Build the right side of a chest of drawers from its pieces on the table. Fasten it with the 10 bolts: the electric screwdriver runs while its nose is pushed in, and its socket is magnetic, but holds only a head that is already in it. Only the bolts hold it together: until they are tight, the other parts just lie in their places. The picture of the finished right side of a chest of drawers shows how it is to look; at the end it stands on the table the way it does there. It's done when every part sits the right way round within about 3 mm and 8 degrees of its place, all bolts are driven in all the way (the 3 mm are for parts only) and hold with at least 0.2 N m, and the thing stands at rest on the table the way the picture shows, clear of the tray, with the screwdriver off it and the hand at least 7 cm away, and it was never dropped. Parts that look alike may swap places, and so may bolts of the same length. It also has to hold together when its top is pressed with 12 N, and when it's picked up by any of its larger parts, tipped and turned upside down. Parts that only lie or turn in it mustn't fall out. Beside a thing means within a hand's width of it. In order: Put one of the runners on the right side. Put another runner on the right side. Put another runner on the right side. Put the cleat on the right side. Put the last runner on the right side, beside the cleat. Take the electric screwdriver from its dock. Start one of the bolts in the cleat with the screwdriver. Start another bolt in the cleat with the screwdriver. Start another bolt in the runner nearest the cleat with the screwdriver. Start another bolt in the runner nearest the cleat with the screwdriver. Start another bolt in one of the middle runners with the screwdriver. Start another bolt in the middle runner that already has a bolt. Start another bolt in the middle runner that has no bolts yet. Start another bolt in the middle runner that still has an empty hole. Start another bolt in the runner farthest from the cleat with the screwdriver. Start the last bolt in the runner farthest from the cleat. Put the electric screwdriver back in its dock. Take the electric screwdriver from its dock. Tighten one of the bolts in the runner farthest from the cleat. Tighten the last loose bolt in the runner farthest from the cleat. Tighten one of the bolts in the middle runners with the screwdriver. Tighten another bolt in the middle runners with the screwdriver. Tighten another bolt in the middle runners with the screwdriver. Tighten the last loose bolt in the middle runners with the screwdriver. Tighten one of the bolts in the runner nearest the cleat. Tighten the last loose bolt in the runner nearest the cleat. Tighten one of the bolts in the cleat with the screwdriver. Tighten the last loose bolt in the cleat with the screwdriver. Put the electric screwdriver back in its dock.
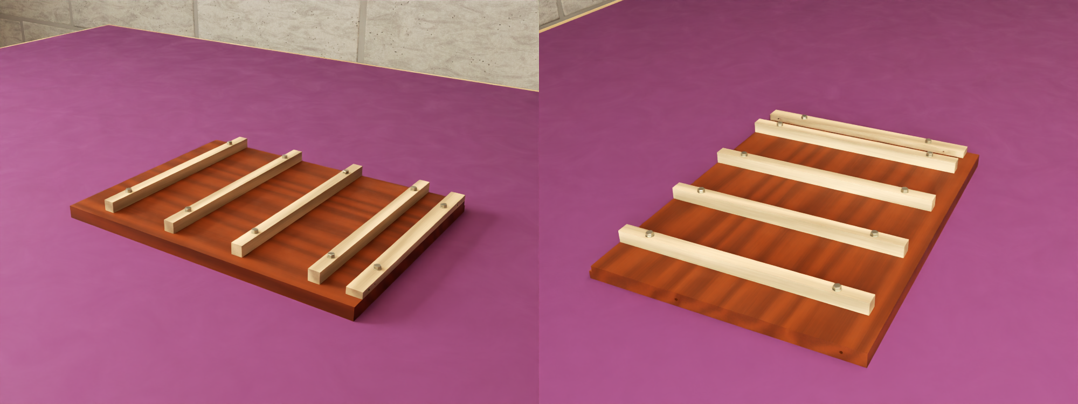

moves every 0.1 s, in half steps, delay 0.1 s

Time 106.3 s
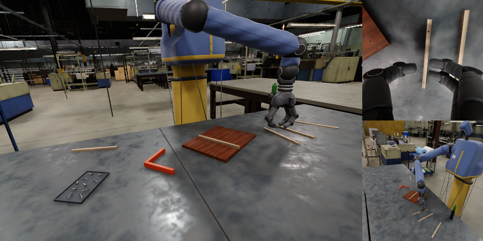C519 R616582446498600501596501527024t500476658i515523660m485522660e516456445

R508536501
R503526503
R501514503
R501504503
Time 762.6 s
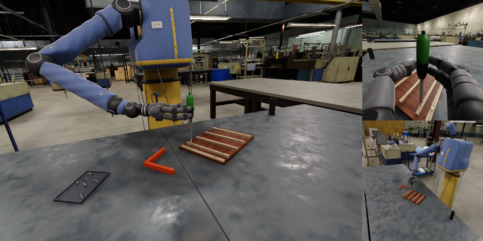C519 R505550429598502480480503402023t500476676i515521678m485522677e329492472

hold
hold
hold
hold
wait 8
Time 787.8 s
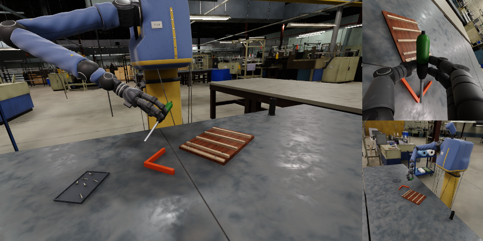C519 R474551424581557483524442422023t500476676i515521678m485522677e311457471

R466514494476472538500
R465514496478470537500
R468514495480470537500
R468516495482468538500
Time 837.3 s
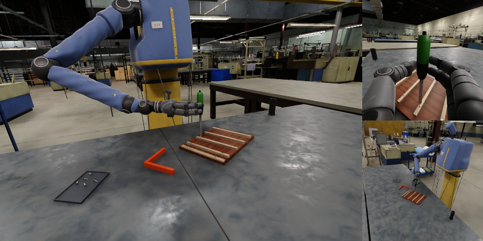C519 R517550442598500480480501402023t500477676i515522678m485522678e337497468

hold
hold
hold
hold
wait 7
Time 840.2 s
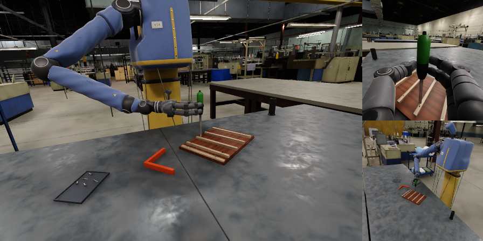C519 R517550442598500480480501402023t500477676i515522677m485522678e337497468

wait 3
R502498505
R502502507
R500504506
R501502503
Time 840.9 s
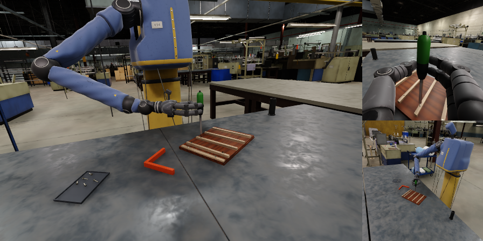C519 R517550443598500480480501402023t500477676i515522677m485522678e337497469

R502500501
R502500501
Rt500525489
hold
hold
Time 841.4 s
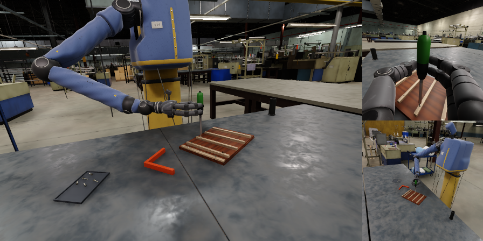C519 R517550443598500480480501402023t500477676i515522678m485522678e337498469

hold
hold
hold
hold
hold
hold
hold
hold
hold
Ri500480493
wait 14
Rm500479492
hold
hold
hold
hold
hold
hold
hold
hold
hold
hold
hold
hold
R501498503
R501494503
R501492503e498492495
hold
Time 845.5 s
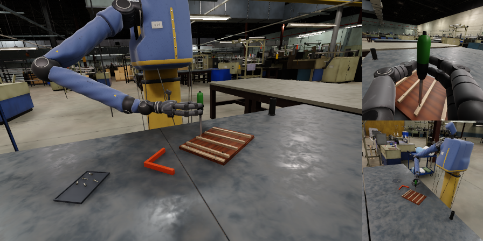C519 R517550443598500480480501402023t500477676i515522678m485522678e337497468

hold
hold
hold
hold
hold
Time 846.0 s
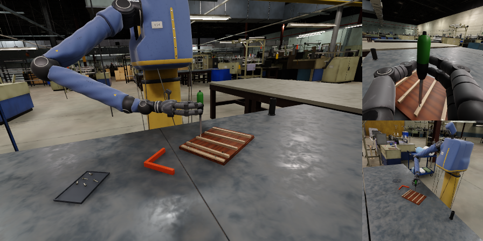C519 R517550443598500480480501402023t500477676i515522678m485522678e337497468

hold
hold
hold
hold
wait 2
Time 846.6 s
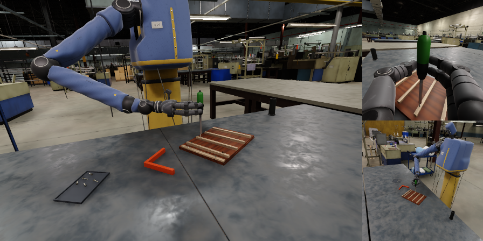C519 R517550443598500480480501402023t500477676i515522678m485522678e337497468

hold
hold
hold
hold
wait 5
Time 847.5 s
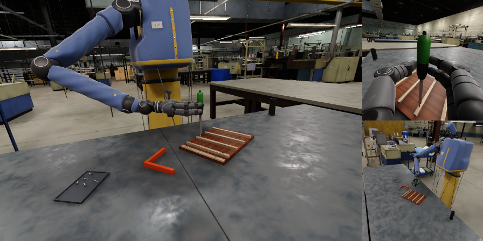C519 R517550443598500480480501402023t500477676i515522678m485522678e337497468

hold
hold
hold
hold
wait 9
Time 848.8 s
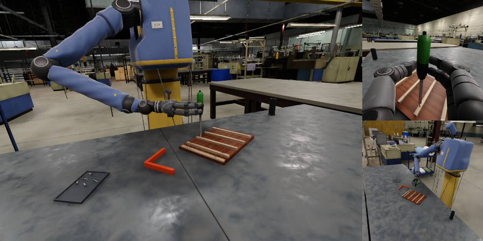C519 R517550443598500480480501402023t500477676i515522678m485522678e337497468

hold
hold
hold
hold
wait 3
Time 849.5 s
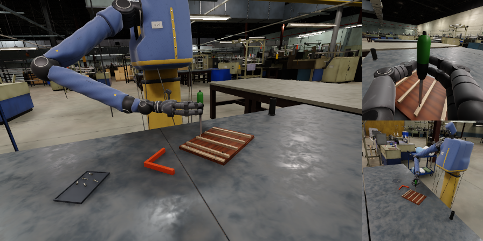C519 R517550443598500480480501402023t500477676i515522678m485522678e337497468

hold
R501498503
R502502501
R504504501
R503502503
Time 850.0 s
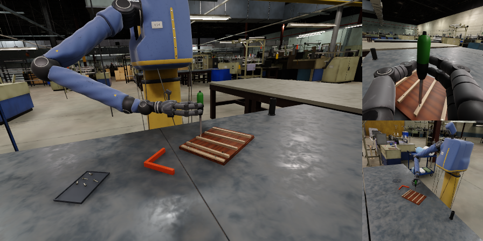C519 R517550442598500480480501402023t500477676i515522678m485522678e337497468

hold
hold
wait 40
R501502503
R499506502
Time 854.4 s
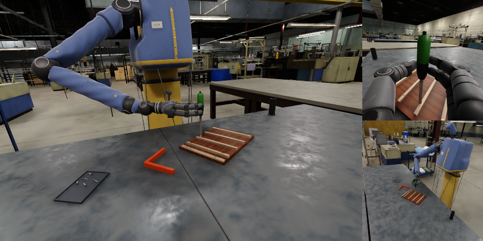C519 R517551443598500480480501402023t500477676i515522678m485522678e337497468

R499506502
R501506503
hold
R501502503
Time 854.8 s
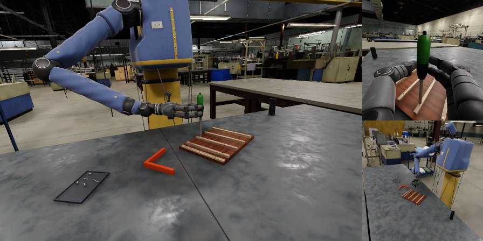C519 R517553443598500480480501402023t500477676i515522678m485522678e338498469

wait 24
Rm500479491
hold
hold
hold
hold
hold
hold
hold
hold
hold
hold
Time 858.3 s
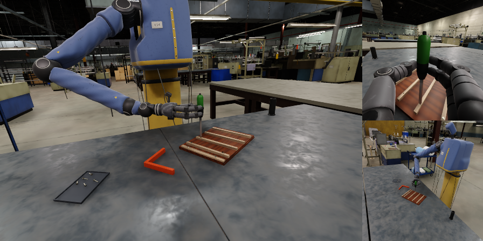C519 R517553443598500480480501402023t500477676i515522678m485522678e338498469

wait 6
R501498503
R501502503
R501508503
R501508503
R501508503
hold
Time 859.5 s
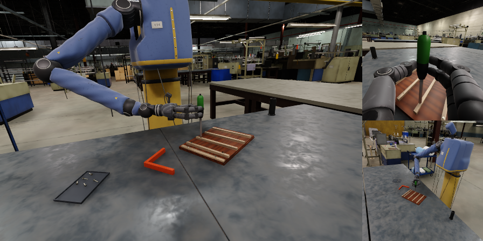C519 R517554442598500480480501402023t500477676i515522678m485522678e338499469

R499506504
hold
hold
hold
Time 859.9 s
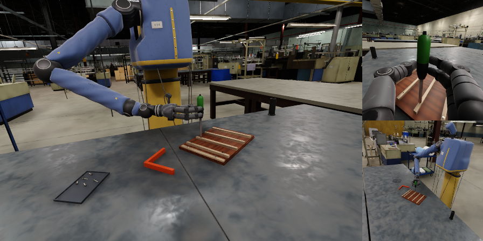C519 R517554442598500480480501402023t500477676i515522678m485522678e338499469

R501504503
hold
hold
hold
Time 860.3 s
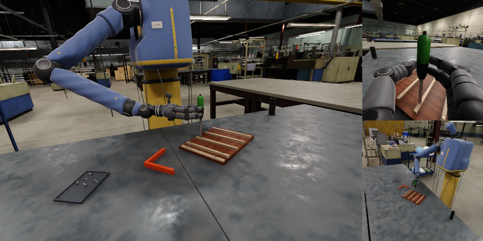C519 R517554442598500480480501402023t500477676i515522678m485522678e338499469

hold
hold
hold
hold
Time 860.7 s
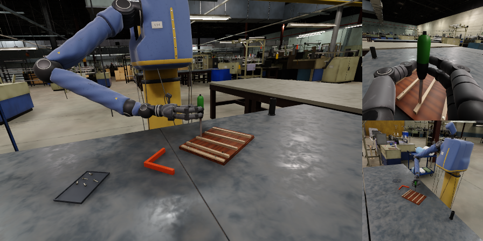C519 R517554442598500480480501402023t500477676i515522678m485522678e338499469

Rm500479492
hold
hold
hold
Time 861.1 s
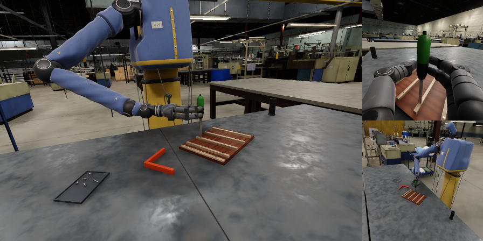C519 R517554442598500480480501402023t500477676i515522678m485522678e338499469

hold
hold
hold
hold
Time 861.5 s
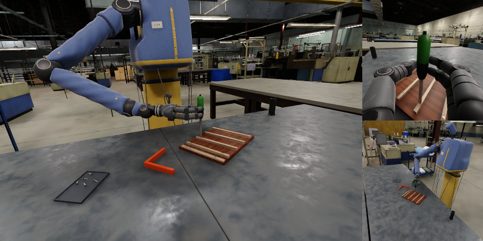C519 R517554442598500480480501402023t500477676i515522678m485522678e338499469

hold
hold
hold
hold
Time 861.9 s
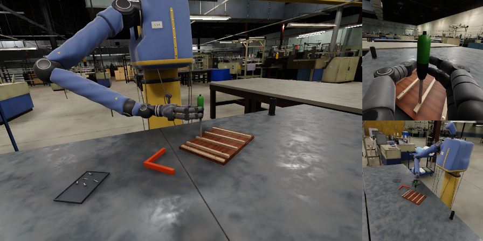C519 R517554442598500480480501402023t500477676i515522678m485522678e338499469

hold
hold
hold
hold
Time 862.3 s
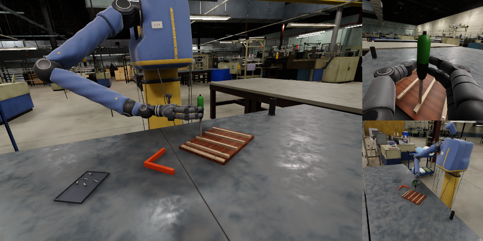C519 R517554442598500480480501402023t500477676i515522678m485522678e338499469

hold
hold
hold
hold
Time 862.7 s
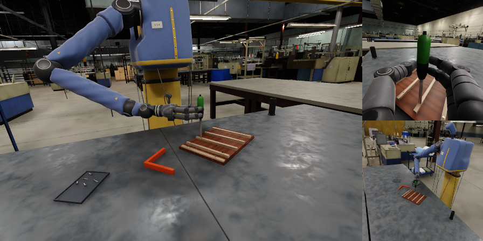C519 R517554442598500480480501402023t500477676i515522678m485522678e338499469

hold
hold
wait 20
R501498504
R501490504
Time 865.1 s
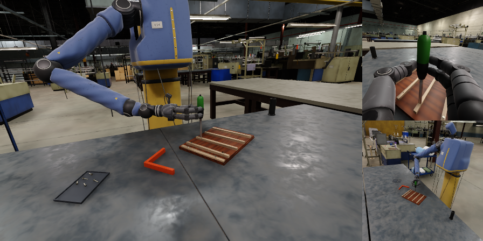C519 R517554442598500480480501402023t500477676i515522678m485522678e338499469

R501484503i500481493
R501482503
R501484503
hold
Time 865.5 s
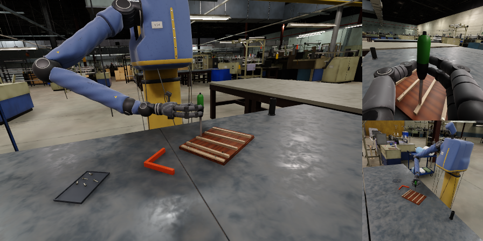C519 R517552442598500480480501402023t500477676i515522678m485522678e337498469

hold
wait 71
R501494503
R501488503e498490495
R499480502
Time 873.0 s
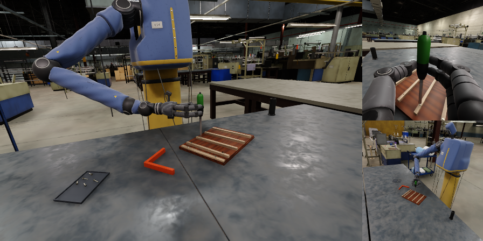C519 R517551443598500480480501402023t500477676i515522678m485522678e337497468

R498474499
R489462490502500501500
R477452475501500503500
R459456455503500510500e457436489
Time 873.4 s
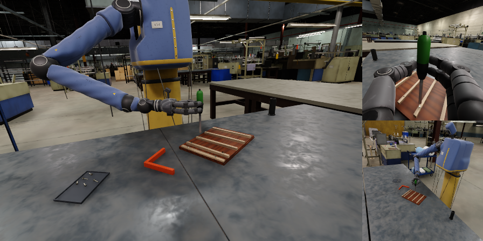C519 R515545441598501480480502402023t500477676i515522678m485522678e333492468

R443468439507500515500
R434476429513502524500
R433482431517502530500
R437486433516502531500e459410489
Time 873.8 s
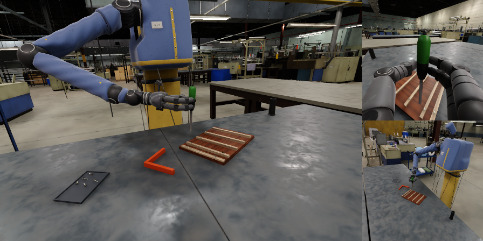C519 R503540428597515480479505402023t500477676i515522678m485522678e323476466

R440494431517502534500
R442498432517504536500
R443502435517506536500
R440506436516506533500e493442483
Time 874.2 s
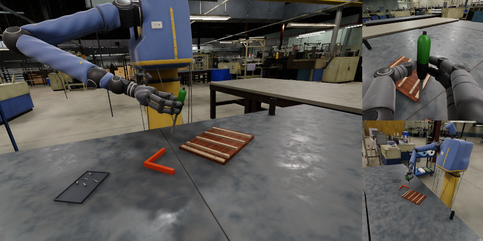C519 R490540413590539480474512404023t500477676i515522678m485522678e318461464

R438510435516506533500
R438514435517506536500
R440516436517506536500
R445520435515508535500
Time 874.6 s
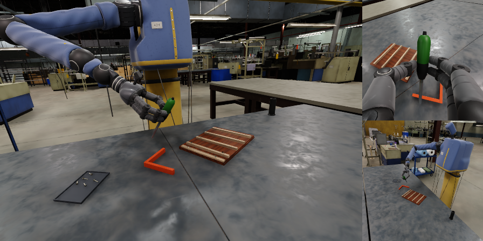C519 R478544401579559482467516407023t500477676i515522678m485522678e318454461

R447524436514508537500
R447528436514508537500e540506466
R446530438514510537500e544540473
R445534440512510536500e550556473
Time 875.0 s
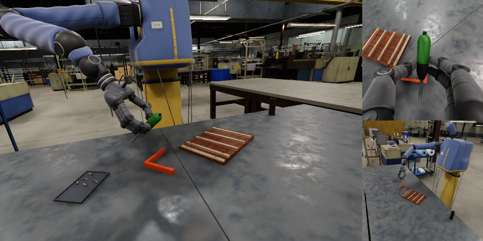C519 R464550386559579486457516411023t500477676i515522678m485522678e326453453

R446536438512510536500e562550465
R448540437510510536500e568536459
R450546439511510534500
R450552446509508529500
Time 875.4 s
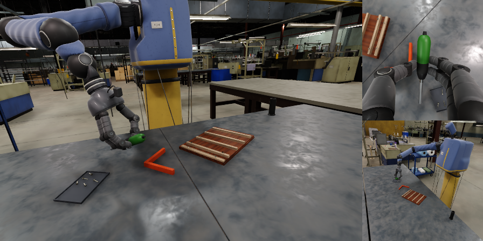C519 R452559372537592490447512416023t500477676i515522678m485522678e338460446

R451550453504506523500
R459552466501504515500
R470550476499502508500
R480548491
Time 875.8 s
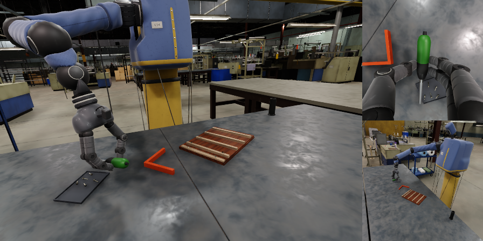C519 R442571362525597492442508419023t500477676i515522678m485522678e345463443

R487540500
R496528505
R500516506
hold
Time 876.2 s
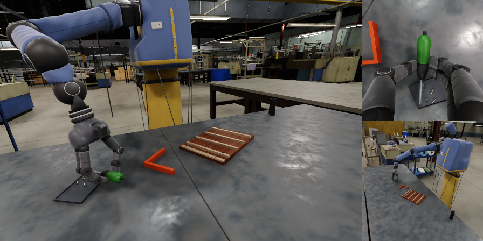C519 R439578362524597492442508419023t500477676i515522678m485522678e345466443

hold
R501496503
hold
hold
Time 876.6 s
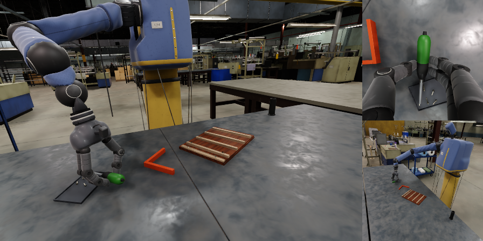C519 R439580362524597492442508419023t500477676i515522678m485522678e345466443

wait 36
R503500503
R505506504
R504508506
R503506503
